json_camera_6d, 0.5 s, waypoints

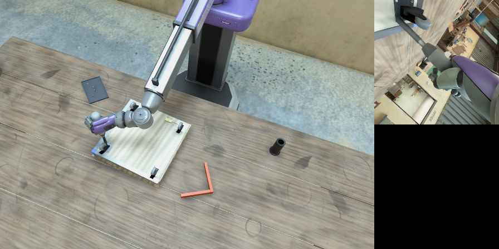R -387 -32 1083, -80 -50 33, -59 75 -29, 0, tips 35 66 101, 19 32 75, 6 29 74, -8 26 69, -20 27 70. Base. Camera 1107, 5 -53 -85
{"arm": {"position": [-0.387, -0.032, 1.083], "rotation": [0.108, 0.427, 0.898, -0.589, 0.755, -0.289], "gripper": 0.000, "thumb": [0.035, 0.066, 0.101], "index": [0.019, 0.032, 0.075], "middle": [0.006, 0.029, 0.074], "ring": [-0.008, 0.026, 0.069], "little": [-0.020, 0.027, 0.070]}, "base": [0.000, 0.000, 0.000]}

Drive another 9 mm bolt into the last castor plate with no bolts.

{"arm": {"position": [-0.386, -0.040, 1.072], "rotation": [0.101, 0.423, 0.901, -0.590, 0.754, -0.288], "gripper": 0.000, "thumb": [0.034, 0.067, 0.101], "index": [0.019, 0.032, 0.073], "middle": [0.005, 0.029, 0.074], "ring": [-0.008, 0.029, 0.053], "little": [-0.017, 0.027, 0.051]}, "base": [0.000, 0.000, 0.000]}
